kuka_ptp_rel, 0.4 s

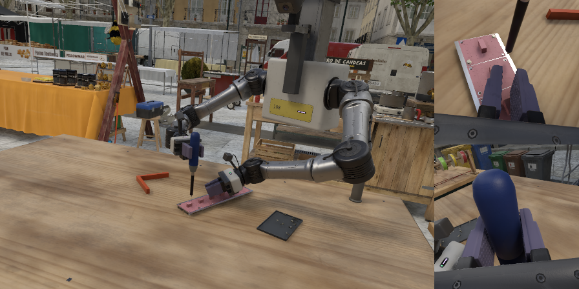R joints 53 31 -65 86 -32 28 -89, 601 -18 193, 27 96 1, 96 -27 0, 31. L joints 64 29 -103 105 -14 -49 -86, 544 9 52, 79 -47 -40, -51 -86 0, 14. Torso joints 295. Base. Camera 1240 689 501, -69 -66 -28, -71 70 9

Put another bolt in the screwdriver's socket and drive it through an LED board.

R: PTP_REL {A1 -0.22, A2 -0.08, A3 0.12, A4 -0.19, A5 0.02, A6 0.16, A7 -0.23}
R: GRIP(0.2)
L: PTP_REL {A1 -0.01, A2 0.06, A3 -0.03, A4 0.10, A5 -0.01, A6 -0.05, A7 0.00}
